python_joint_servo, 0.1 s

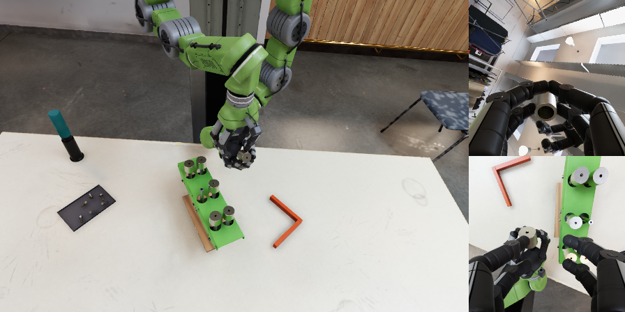R joints -34 -6 83 36 117 151 -149, 452 53 1047, 0 -1 -100, 50 -86 0, 42, tips 18 -29 146, 18 29 147, -18 29 147, -18 -29 147. L joints -54 -2 -4 66 -75 -123 21, 427 93 976, 76 44 48, -63 37 68, 0, tips 18 7 143, 18 -4 142, -18 -21 146, -18 19 147. Torso joints 793. Base. Camera 970 25 1591, -66 4 -75, -2 100 7
right.servo_j([-0.598, -0.104, 1.452, 0.635, 2.043, 2.638, -2.598])
right.gripper.move(0.042)
right.move_thumb(0.018, -0.029, 0.146)
right.move_index(0.018, 0.029, 0.147)
right.move_middle(-0.018, 0.029, 0.147)
right.move_ring(-0.018, -0.029, 0.147)
left.servo_j([-0.945, -0.027, -0.066, 1.146, -1.312, -2.142, 0.372])
left.gripper.move(0.000)
left.move_thumb(0.018, 0.007, 0.143)
left.move_index(0.018, -0.004, 0.142)
left.move_middle(-0.018, -0.021, 0.146)
left.move_ring(-0.018, 0.019, 0.147)
torso.move(0.793)
base.move(0.000, 0.000, 0.000)

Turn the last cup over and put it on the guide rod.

right.servo_j([-0.626, -0.066, 1.424, 0.610, 2.092, 2.587, -2.521])
right.move_index(0.018, 0.028, 0.146)
left.servo_j([-0.990, 0.005, -0.071, 1.119, -1.283, -2.207, 0.396])
left.move_thumb(0.018, 0.000, 0.139)
left.move_index(0.018, 0.006, 0.136)
left.move_middle(-0.018, 0.007, 0.135)
left.move_ring(-0.018, -0.008, 0.134)
